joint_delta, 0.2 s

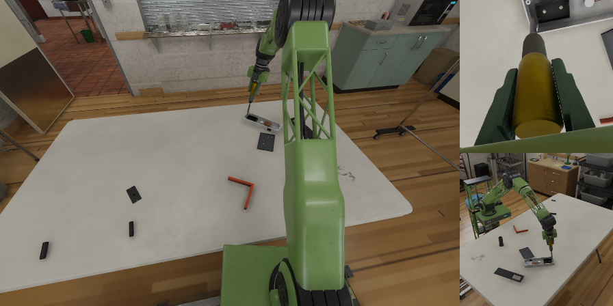R joints -3 47 74 12 63 27, 1002 94 209, -5 19 -98, -51 -85 -14, 34. Torso joints 587. Base. Head 2 48. Camera 19 197 747, 67 2 -74, 3 -100 0

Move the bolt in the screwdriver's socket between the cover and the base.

R500500500500500500466 B500500500
